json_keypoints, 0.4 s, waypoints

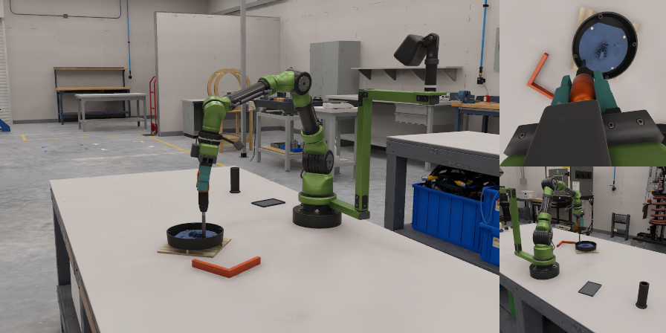R 464 140 198, 17 -4 -99, -26 -97 -1, 35. Camera 932 1552 513, -39 -90 -17, -92 40 0
{"arm": {"points": [443.7, 144.6, 316.1, 470.8, 166.4, 198.1, 456.8, 113.5, 197.8]}}

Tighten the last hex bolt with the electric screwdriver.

{"arm": {"points": [482.3, 105.7, 314.2, 488.6, 126.3, 195.8, 483.2, 107.1, 193.8]}}
